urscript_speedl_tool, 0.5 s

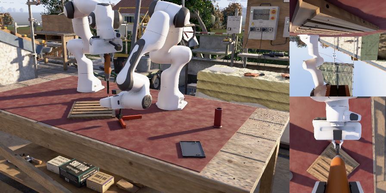R -197 244 1534, 5 100 -5, -68 0 -73, 34. L -189 457 1527, -72 15 67, -68 0 -73, 2. Camera 1341, 0 28 96, 100 -1 0

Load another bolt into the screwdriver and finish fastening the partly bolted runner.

speedl(in_tool([-0.004, -0.002, 0.024, 0.00, 0.00, 0.00]), a=5) # right
rq_move(176) # right
speedl(in_tool([0.000, 0.000, 0.000, 0.00, 0.00, 0.00]), a=5) # left
rq_move(255) # left
